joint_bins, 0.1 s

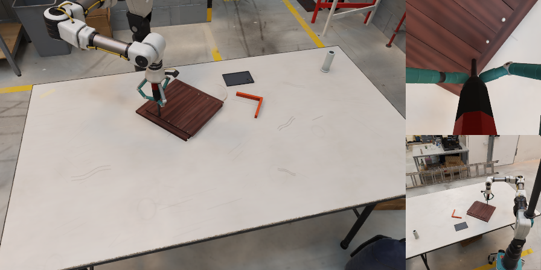R joints 71 97 -74 100 -90 85 -76, 375 -541 856, -4 -1 -100, -18 -98 2, 18, tips 0 -14 166, 14 8 166, -14 8 166. Torso joints 293. Base. Camera 903 -1390 1783, -23 61 -76, 93 36 1

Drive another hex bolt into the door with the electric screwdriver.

128 128 128 128 128 128 128 4 128 128 128 128 128 128 128 128 128 128 128 128 128
